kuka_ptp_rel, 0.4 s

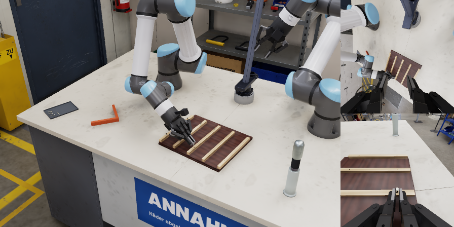R joints 9 29 128 175 41 113, 506 -30 55, 8 78 -62, 99 -10 0, 6. L joints 11 -49 120 85 63 -150, 209 143 386, 13 -48 -87, -23 84 -50, 42. Camera 1658 631 1026, -71 -46 -54, -54 84 -2

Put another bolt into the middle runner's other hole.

R: PTP_REL {A1 0.17, A2 0.73, A3 -0.10, A4 0.81, A5 0.05, A6 0.25}
R: GRIP(0.4)
